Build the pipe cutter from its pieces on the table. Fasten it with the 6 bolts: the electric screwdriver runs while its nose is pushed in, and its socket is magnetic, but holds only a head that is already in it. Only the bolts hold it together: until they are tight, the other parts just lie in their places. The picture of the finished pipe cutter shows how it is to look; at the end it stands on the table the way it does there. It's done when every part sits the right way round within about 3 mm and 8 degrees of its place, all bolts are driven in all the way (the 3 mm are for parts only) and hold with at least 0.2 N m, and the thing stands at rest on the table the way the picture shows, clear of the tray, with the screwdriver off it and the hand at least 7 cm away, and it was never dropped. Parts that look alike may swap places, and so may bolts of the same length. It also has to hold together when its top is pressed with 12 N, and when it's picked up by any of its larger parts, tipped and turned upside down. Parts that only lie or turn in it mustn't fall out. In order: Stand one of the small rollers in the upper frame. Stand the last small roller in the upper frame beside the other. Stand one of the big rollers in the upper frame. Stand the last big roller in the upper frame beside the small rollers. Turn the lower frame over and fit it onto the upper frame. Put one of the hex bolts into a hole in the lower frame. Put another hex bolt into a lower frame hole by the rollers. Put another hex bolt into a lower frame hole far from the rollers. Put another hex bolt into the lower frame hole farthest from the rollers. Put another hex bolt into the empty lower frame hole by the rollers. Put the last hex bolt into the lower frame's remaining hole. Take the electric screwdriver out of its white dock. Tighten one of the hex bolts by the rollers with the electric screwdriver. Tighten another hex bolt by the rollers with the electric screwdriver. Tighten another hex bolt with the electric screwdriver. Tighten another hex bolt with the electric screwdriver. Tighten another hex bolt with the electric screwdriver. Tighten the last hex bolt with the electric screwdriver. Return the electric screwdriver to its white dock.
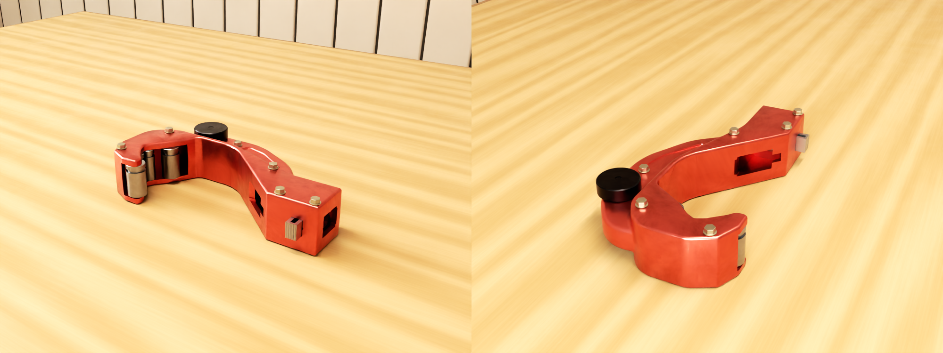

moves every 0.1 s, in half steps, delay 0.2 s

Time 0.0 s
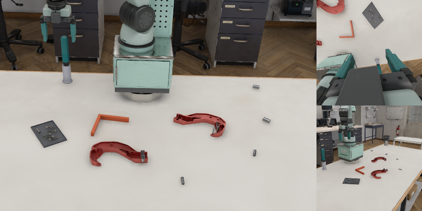C534 R418683625501600500400501496094e475588671

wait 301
R508502497
R521508493
R538516482500502500500
R554524474500504500500
R571530468500504500500
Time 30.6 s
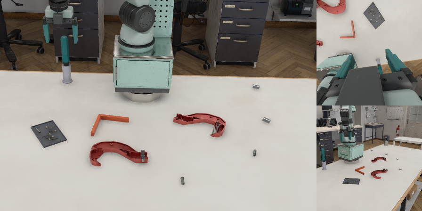C534 R421685623501600500400501496094e475588671

R586532461500504500500
R591532457500504500500
R589534457500504500500
R587534458499504498500
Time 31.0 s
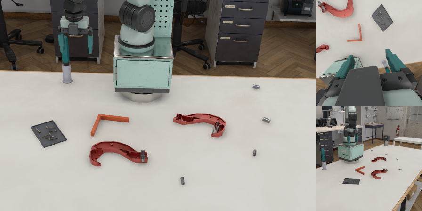C534 R438691616500600500400500500094e478588670

R587534458499504498500
R584532461500504500500
R586534463500504500500
R587532464497504499497
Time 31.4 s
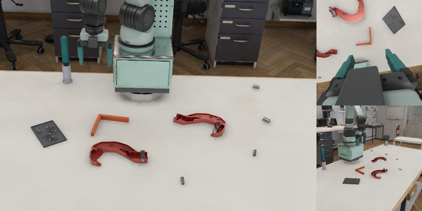C534 R456699607500600501400500503094e480588666

R590532466499504498500
R592534467500504500495
R591534469500504500500
R593536469499504498500
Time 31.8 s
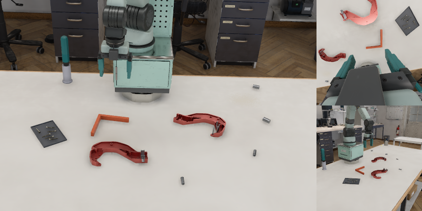C534 R473705600500600501400500506091e481590658

R592536467497504499500
R593536469500504500495
R590532474500506500500
R591532476499506498497
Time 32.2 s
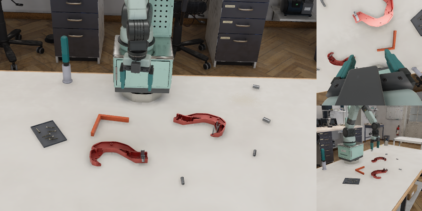C534 R496714592500600500400500509084e485594647

R595534474499504498500
R592534473500504500496
R594534477500504500500
R593534481497504499496
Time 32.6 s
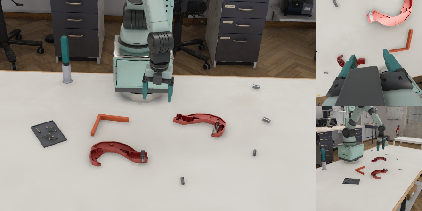C534 R516721586500600501401500513077e493599636

R594534483497504499500e549536465
R594534483500504500494
R593534486500504500500
R592536490499504498495
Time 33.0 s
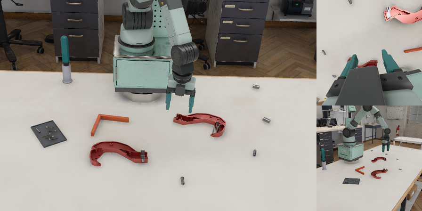C534 R536729582500600501401500516067e505607627

R594538496499504498500
R596538500500504500493
R596536500500504500500
R597536497499504498493
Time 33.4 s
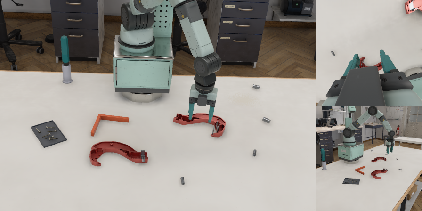C534 R557737580500600501402499520056e518617621

R596534495497504499500
R598534495498504501493
R596536495500504500500
R596538495499506498493
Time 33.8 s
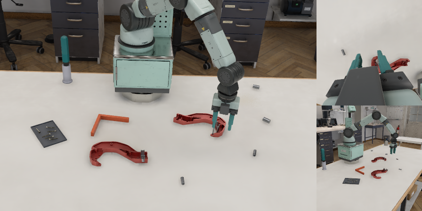C534 R575743579500600501402499522048e533628619

R592536497
R589538498499504498496
R576542498
R559546498500502500500
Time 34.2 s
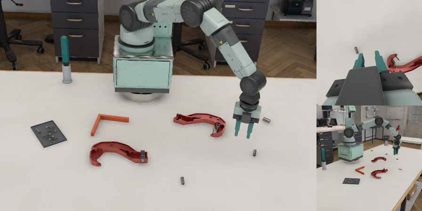C534 R596751578500600501403499525034e546644619

R540546498
R522540501
R511530502
R504520501499502498503
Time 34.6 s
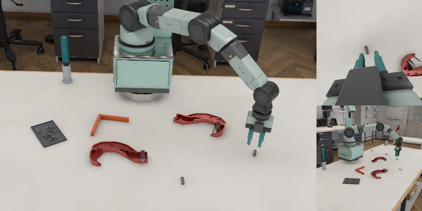C534 R610762578499600501404499527030e554661620

hold
hold
R500498500500500500495
hold
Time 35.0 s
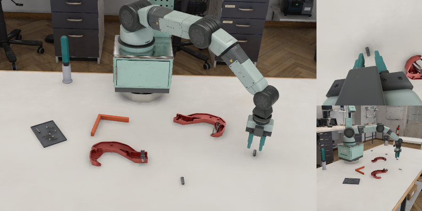C534 R611766578500600501404500528033e555665620

hold
hold
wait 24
R502504499
R504508499
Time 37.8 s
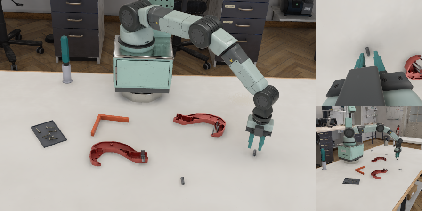C534 R610765578500600501404500528028e555665620

R504510499500498500500
R501512497
R501512497
R502510499
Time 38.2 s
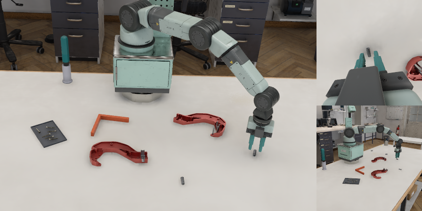C534 R611767578500600501404500527028e555667620

R501512502
R501514502
R502512499
R502510499
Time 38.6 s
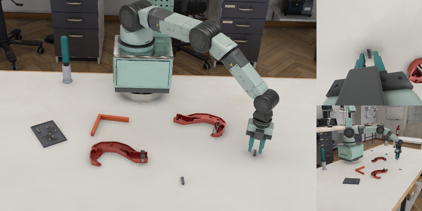C534 R611769578500600501404500527028e556669620

R500510500
R498512501
R498510501
R500506500
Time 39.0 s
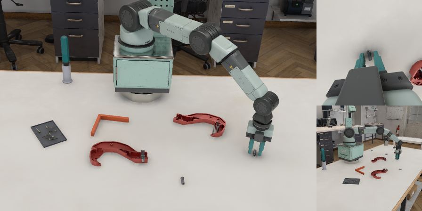C534 R612772578500600501404500527028e556672620

hold
R500500500
R500500500498500501495
hold
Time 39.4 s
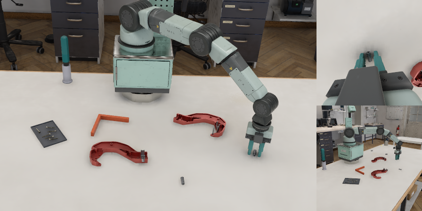C534 R611773578500600501404500527028e556673620

R500500500500500500495
hold
R500500500500500500495
R500500500
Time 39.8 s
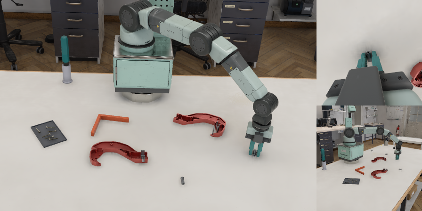C534 R611773578500600500404500527019e556673621

R500500500500500500495
hold
R500500500500500500497
hold
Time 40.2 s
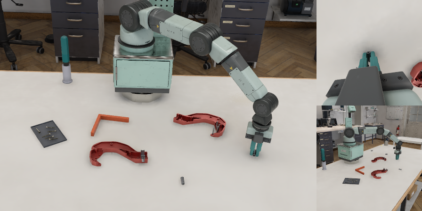C534 R611773578500600500404500527011e556673621

R500500500500500500497
R500500500500500500497
R500500500500500500497
R500500500500500500497
R500500500500500500497
R500500500500500500497
hold
hold
hold
R500500500500500500497
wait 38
R500492500
R500482500
R503466501
R503452501
R492444501500496500500
